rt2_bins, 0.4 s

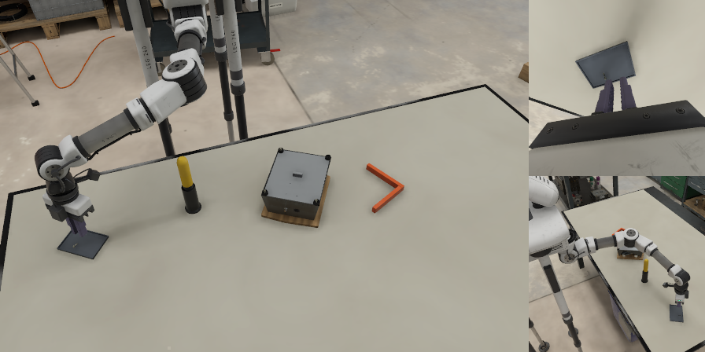R 725 -423 74, 8 -7 -99, 66 75 0, 13. Base. Camera 1525 -130 954, -67 18 -72, 30 95 -4

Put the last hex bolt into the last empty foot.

0 124 102 98 124 123 128 225 128 128 128
